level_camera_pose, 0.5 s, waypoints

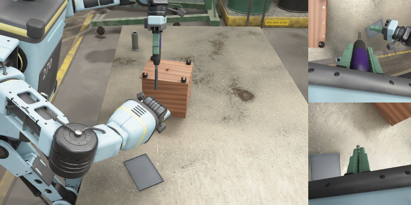R 4 751 844, 4 82 57, 73 -41 55, 2. L 12 519 1003, -1 94 -33, -20 -33 -92, 30. Base. Camera 881, 0 60 80, 100 0 0
R501688461504582557573459555002 L503630501499594467480467408030 B500500500

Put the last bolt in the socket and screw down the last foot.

R502680471502566575599486509001 L503631499499594466478466408000
